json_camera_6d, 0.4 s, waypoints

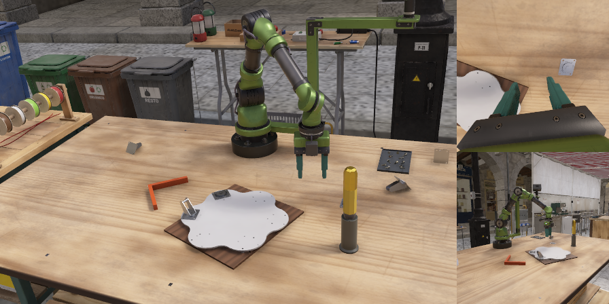R 239 59 1337, 10 88 46, 98 -1 -18, 56. Camera 783, -10 -89 -45
{"arm": {"position": [0.239, 0.059, 1.337], "rotation": [0.153, -0.467, 0.871, 0.984, -0.013, -0.180], "gripper": 0.056}}

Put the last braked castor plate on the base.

{"arm": {"position": [0.313, 0.083, 1.331], "rotation": [0.289, -0.464, 0.838, 0.952, 0.045, -0.303], "gripper": 0.056}}
